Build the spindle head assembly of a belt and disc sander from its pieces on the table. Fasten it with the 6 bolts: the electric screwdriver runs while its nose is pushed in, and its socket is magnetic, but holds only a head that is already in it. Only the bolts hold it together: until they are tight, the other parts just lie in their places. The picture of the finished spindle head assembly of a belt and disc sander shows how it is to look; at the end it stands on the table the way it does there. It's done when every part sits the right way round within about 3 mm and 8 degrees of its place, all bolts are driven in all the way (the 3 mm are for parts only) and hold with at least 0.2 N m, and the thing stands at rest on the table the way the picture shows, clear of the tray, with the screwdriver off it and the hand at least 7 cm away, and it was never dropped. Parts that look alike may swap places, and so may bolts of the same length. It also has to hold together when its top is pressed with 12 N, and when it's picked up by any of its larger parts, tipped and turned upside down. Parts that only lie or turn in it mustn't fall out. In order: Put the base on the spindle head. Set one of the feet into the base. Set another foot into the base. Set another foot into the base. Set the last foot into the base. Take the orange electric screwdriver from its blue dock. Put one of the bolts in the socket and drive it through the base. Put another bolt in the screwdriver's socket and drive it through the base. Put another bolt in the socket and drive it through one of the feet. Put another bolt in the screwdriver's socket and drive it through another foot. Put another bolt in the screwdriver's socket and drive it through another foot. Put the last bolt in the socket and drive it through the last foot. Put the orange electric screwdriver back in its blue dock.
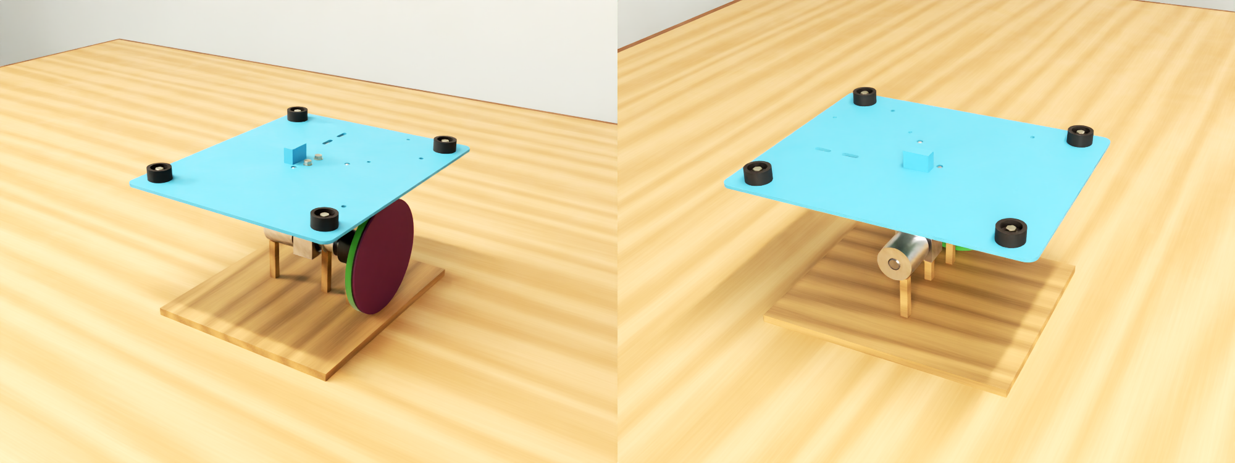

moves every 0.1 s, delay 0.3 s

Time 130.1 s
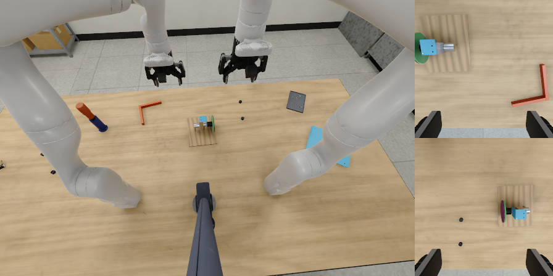C562 R527611363501600499400501491085e577529301 L461635383500600500400500493085e414537322

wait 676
R502501500500501500500
R508504499500504500500
R517508498500507500500
R527514497500512500500
R534518496500516500460
R539520497500518500460
R540521498500518500460
R540523499500519500460
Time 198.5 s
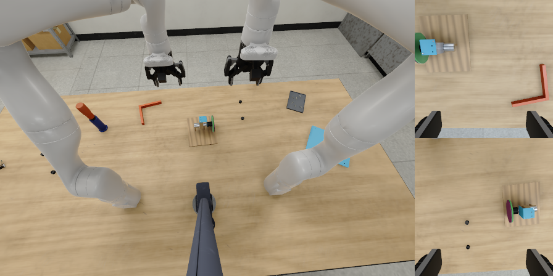C562 R534614362502600498400502502085e578529297 L461635383500600500400500493085e414537322

R540522498500519500476
R541522496500519500500
R542522495501519500500
R542524493501519500500
R542525492500518500500
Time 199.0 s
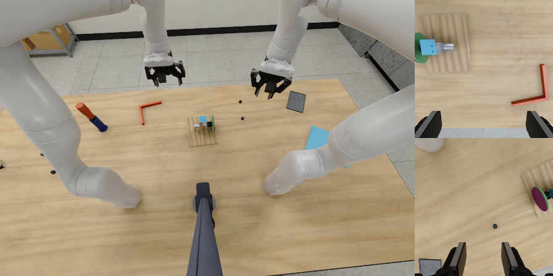C562 R555626361501600498406501535028e579530288 L461635383500600500400500493085e414537322

R542524493500518499500
R541523495500519499500
R539522496500519499500
R538522497500519499500
R539521497501519499500
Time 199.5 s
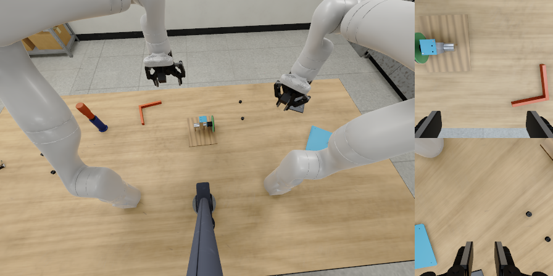C562 R578639358500600498424501565024e577530284 L461635383500600500400500493085e414537322

R540522497501519500500
R541522498500519500500
R541524498500519499500
R542525498500519499500
R543526497500518499500
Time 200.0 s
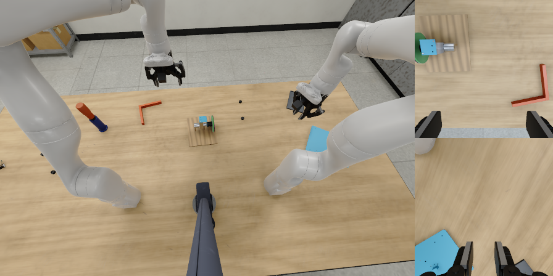C562 R599650356499600498451501587024e578529291 L461635383500600500400500493085e414537322

R543524496501518499500
R542523495501519499500
R541523496500519500500
R541524496500519500500
R542524496500519499500
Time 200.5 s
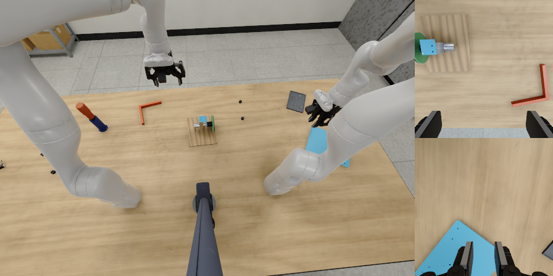C562 R621664354499600498483502599024e585530308 L461635383500600500400500493085e414537322

R542524496501519499500
R542526495501519499500
R541529495500518499500
R537531496500517500500
R531530497501515500500
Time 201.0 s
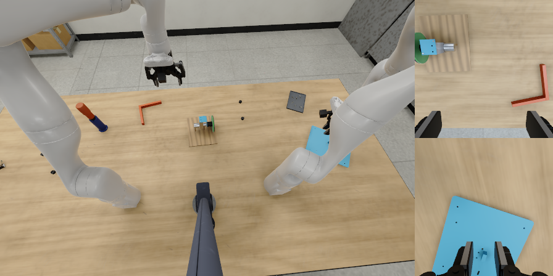C562 R643677351498600499518502598024e599536325 L461635383500600500400500493085e414537322

R519525498501509499500
R508517500
R501508501
R499502501500500500500
hold
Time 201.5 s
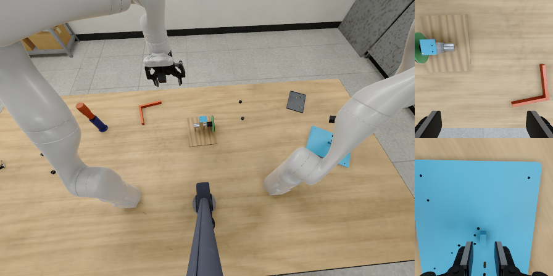C562 R661692348498600499545502589024e618547336 L461635383500600500400500493085e414537322

R500499500
hold
hold
hold
hold
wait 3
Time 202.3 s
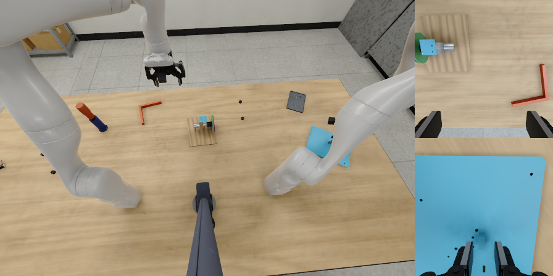C562 R661694348498600499545502589024e619548337 L461635383500600500400500493085e414537322

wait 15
R500501500
R500506498500501500500
R501512497
R501513497
R501511499
R500507500
R499505500
hold
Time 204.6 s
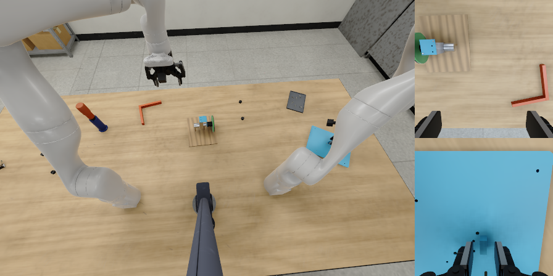C562 R661698347498600499546502589024e622550338 L461635383500600500400500493085e414537322

R500501499500500500476
hold
R500500500
hold
hold
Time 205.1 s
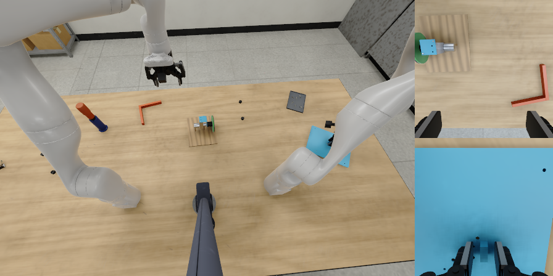C562 R661700347498600499546502589024e624551338 L461635383500600500400500493085e414537322

hold
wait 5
Re515497476
hold
hold
hold
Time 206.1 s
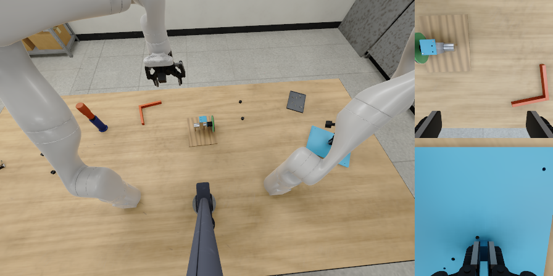C562 R661700347498600499546501589007e624551338 L461635383500600500400500493085e414537322

hold
hold
hold
hold
hold
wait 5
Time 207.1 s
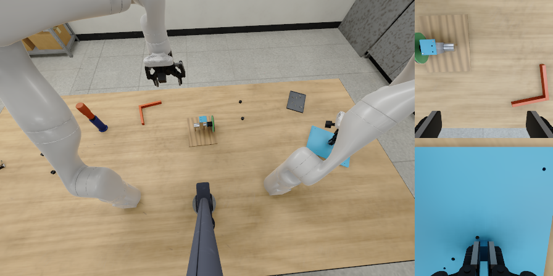C562 R661700347498600499546501589007e627550332 L461635383500600500400500493085e414537322

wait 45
R500498500 L498501499
R499490500 L492503494500497500500
R496478500 L484505488500493500500
R493463501501497499500 L471508482500489500500
R484454500500493500500 L461511477500487500460
R473455502500489500500 L456513474500485500460
R463461504500486500500 L457513471500484500460
R453470506499483500500 L455514470500483500460
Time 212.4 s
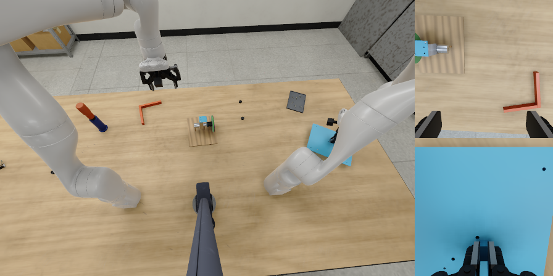C562 R659692347498600500544501590007e621545328 L454637379499600499401499485085e411535316

R448475507499482500500 L454514470500483500469
R445481507499481500500 L453514472500483500500
R445485506500481501500 L454514472500484500500
R446488506500481501500 L455514471500484500500
R447489505500481501500 L456514471500483500500
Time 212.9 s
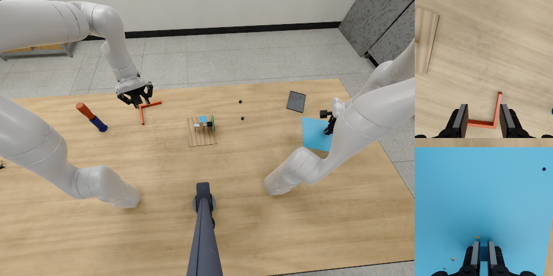C562 R638674350499600499519501598007e599534316 L431645364499600499410499456029e408530297

R446490505500480501500 L455514474500483500500
R445492507500480501500 L452515477500483500500
R445494508500481500500 L449516479500483501500
R446496508499481500500 L448517480500483501500
R447497507499481501500 L448518481500483501500
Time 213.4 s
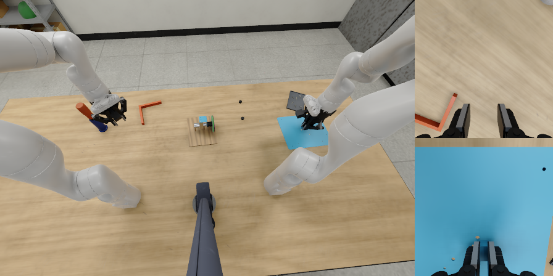C562 R610669353499600499483501599007e585530305 L406652350500600499428500431030e411529284

R448496508500480501500 L448517483500483500500
R449495508500480501500 L449515485500483500500
R449495508500481501500 L448514488500482501500
R448495508500481501500 L449516490499482501500
R445496507500481501500 L448517492499483501500
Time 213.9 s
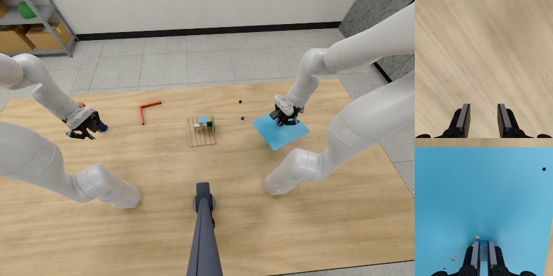C562 R581667357500600498450502586007e581530303 L379661340501600500453500412030e407530288

R445496506499480500500 L448516494500483501500
R445495506500480500500 L447515495500483501500
R446495508500481501500 L448514498500483501500
R447497507500481501500 L447513501500484501500
R448499508500481500500 L446513502500484500500
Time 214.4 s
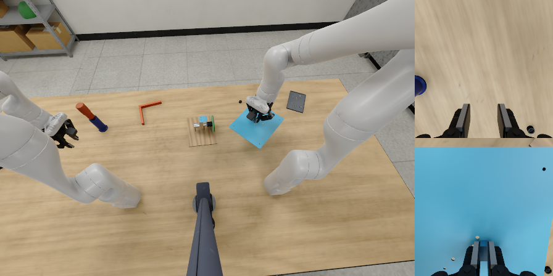C562 R553665361501600498422502563007e580531311 L352670335501600500483500401030e393533300

R447499508500481500500 L445515502500483500500
R446500509500481500500 L446517501500484500500
R446500507500480501500e473514530 L448519500500484501500
R448501506500481501500 L449521500500484501500
R450503506500481500500 L450523503501485501500
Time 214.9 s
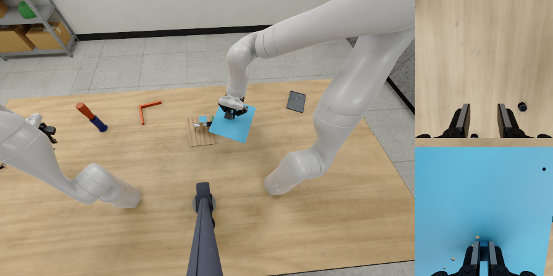C562 R525665366501600499405502532007e572535328 L323677335501600499514499401030e373541311

R452505506500482500500 L455526503501486501500
R456508504500485500500 L465527502500489500500
R471510502500491501500 L479525502500493500500e480522511
R487512501500496500500 L490520501
R498506502 L498511501
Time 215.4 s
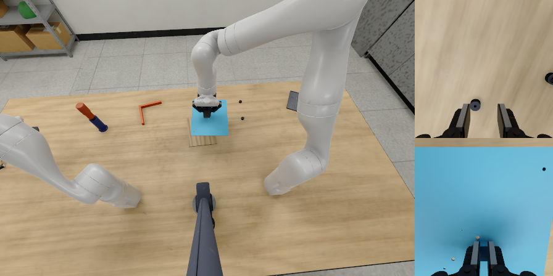C562 R497667369502600498400502497007e558543344 L296688336501600500541499409030e352556319

hold
R500497500 L500499500
hold
hold
hold
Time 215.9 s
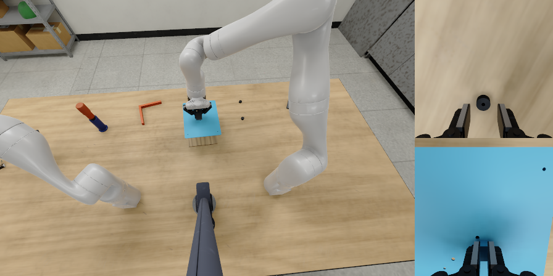C562 R489672370502600499401501488007e551548349 L291697337501600500547499412030e346563322

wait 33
R500500500
R500503499
R500506499
R500505499
R500503500
R500502499
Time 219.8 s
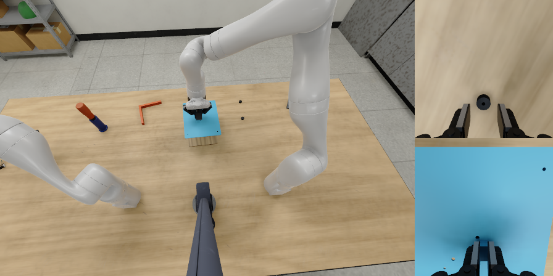C562 R489672370502600499401501488007e551548349 L291697337501600500546499411030e346563322

hold
hold
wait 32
L500503500
L499509500
L500512500
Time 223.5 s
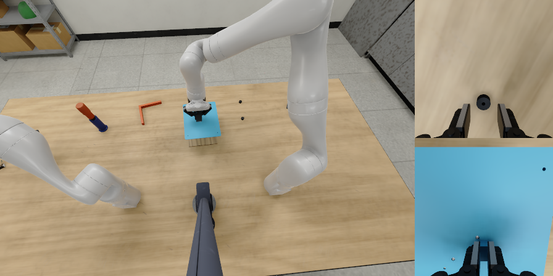C562 R489674370502600499401502488007e550549350 L291697337501600500546499411030e346563322

L500509500
L500505501
L500504500
hold
hold
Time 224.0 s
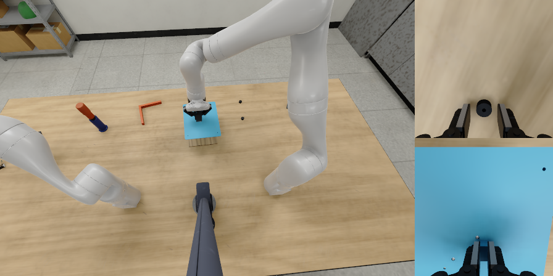C562 R489674370502600499401502488007e550549350 L290701337501600500546499411030e344565322

L500500500500500500480
hold
hold
hold
hold
hold
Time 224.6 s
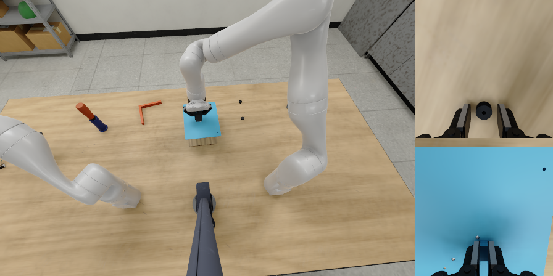C562 R489674370502600499401502488007e550549350 L290702337501600500546499411020e344565322

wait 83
R501504500500499500517
hold
hold
R500501500
R500499500 L500498500
R501493500 L500491500
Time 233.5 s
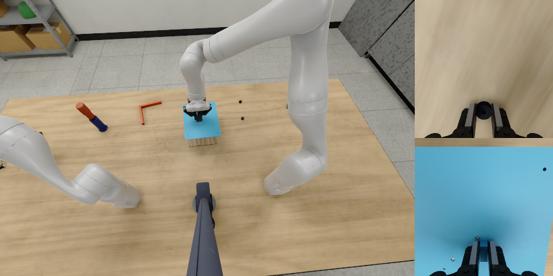C562 R489675370502600499401502487020e550549350 L290702337501600500546499411016e344565322

R501486500499502500500 L500480500
R499484502499506501500 L501466501
R499488502497510500500 L504456503
R499491504496514500500 L505448504501501499500
R500492505495517500500 L508446504501501497500
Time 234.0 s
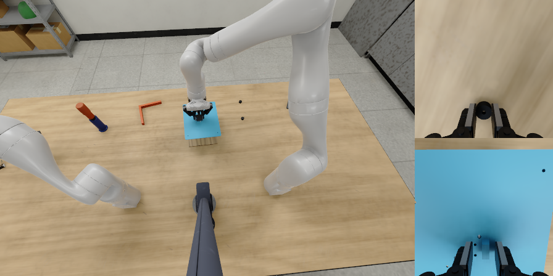C562 R489672370502600499401502488025e551548349 L290698337501600500546500411016e346563321

R500494506494518500500 L513446504502501496500
R500495506494518501500 L519448506502502495500e521482491
R500496505495518501500 L524453506502503494500
R500495505495518502500 L529457509503503492500
R500495505495519502500 L535462511504503490500
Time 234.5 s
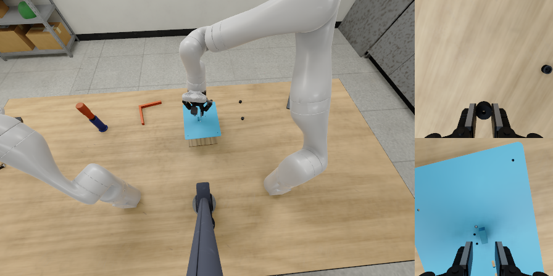C562 R489667372500600491401501514025e553548350 L294671339503600502545500411016e357551315

R501496506495519502500 L540467514505504489500
R499496505495518503500 L545475517505505488500
R500496506495518503500 L548482519505506487500
R499496505495518504500 L552489520505506486500
R499497505495518505500 L554492520505505486500
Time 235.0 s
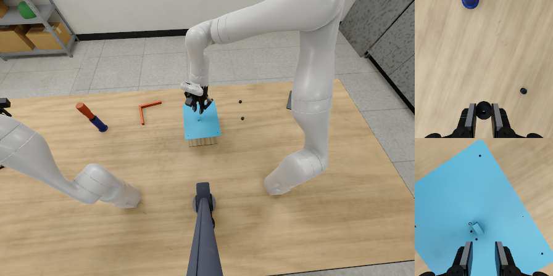C562 R490664374492598483411501546025e556548351 L311649344517598508540500408016e367544310

R500497506494518505500 L554497519505505486500
R500496506494517506500 L553500518504506486500
R500496506494516508500 L554501518504506486500
R499496507495516509500 L555502520504506486500
R499496507495516509500 L555502520504505486500
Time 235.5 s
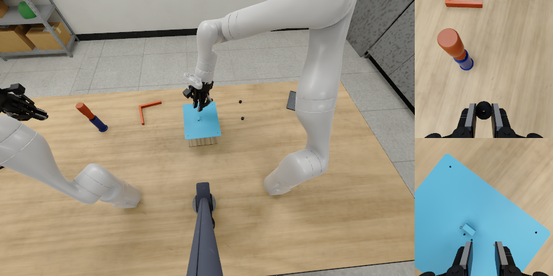C562 R489663377479595479432501573025e561547352 L338643353539591513531500405016e371541308

R498495507494515511500 L553502520504505486500e498504512
R499496508494514512500 L551503519504505486500
R499497507495514513500 L551504518503506485500
R499496506495513514500 L550503518503506485500
R499496506495512515500 L550503519502505486500
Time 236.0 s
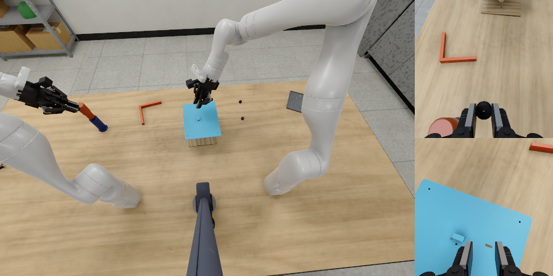C562 R489661381458588478455501590025e571546352 L366643363561578513521500402016e372542311

R499496507496511516500 L550503520502505486500
R500496506496510517500 L551504521502505486500
R500495507497509517500e548524519 L550504520502505486500
R500495507497508518500 L551503518501505486500
R499495507498508519500 L550503517501505486500
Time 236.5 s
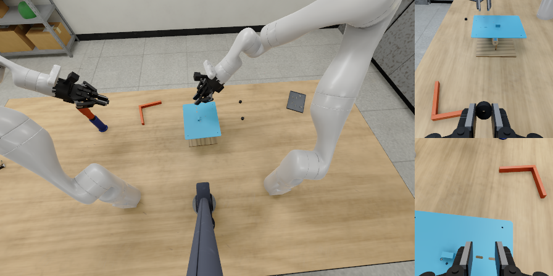C562 R488659384433573484477500597025e588550356 L393645373580559508510500401016e367547320

R500495508498508519500 L549504519501505486500
R498495506499507519500 L549506519501505486500e495527535
R499495506500507519500 L550506519500505486500
R499495506500506518500 L549504518500504487500
R499494506500506517500 L549503517500504488500
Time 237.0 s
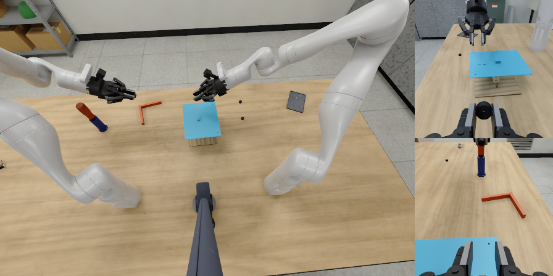C562 R488656388412548493492500600025e616570368 L420647383593537500500500400016e363557334

R498495506500506517500 L548503516500503489500
R497496506501506517500 L547504514499504489500
R496496507501506515500 L546505513499503490500e512531532
R494496505501505513500 L547505511499503490500
R490497504501504509500 L539503508500502493500
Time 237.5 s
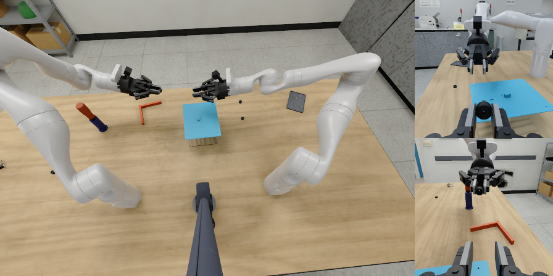C562 R487654391402518504504499600025e641619377 L447649391599514491491501400016e364573352

R485499503 L527502504500501496500
R487499501 L514500502
hold
L501500500
R500500500500500501500
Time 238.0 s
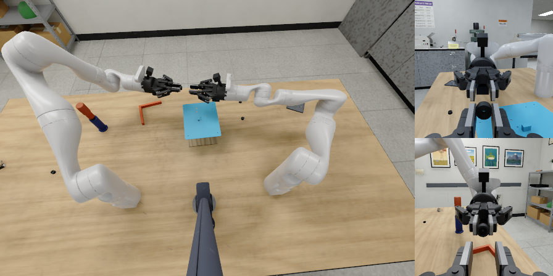C562 R482652394401499512512498599025e640657376 L468650396599500485485501401016e370586366

hold
hold
L499500500
hold
hold
